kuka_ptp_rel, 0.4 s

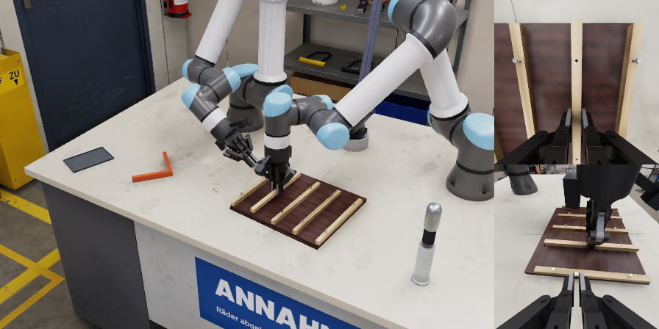R joints -17 -3 148 126 41 65, 385 -190 82, 1 78 -62, 100 -1 0, 6. L joints 41 27 102 130 90 35, 422 -72 49, -1 0 -100, -10 -99 0, 12. Camera 1658 631 1026, -71 -46 -54, -54 84 -2

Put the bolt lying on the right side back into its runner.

R: GRIP(6.0)
L: PTP_REL {A1 -0.04, A2 0.79, A3 0.27, A4 1.07, A5 0.00, A6 -0.04}
L: GRIP(0.0)
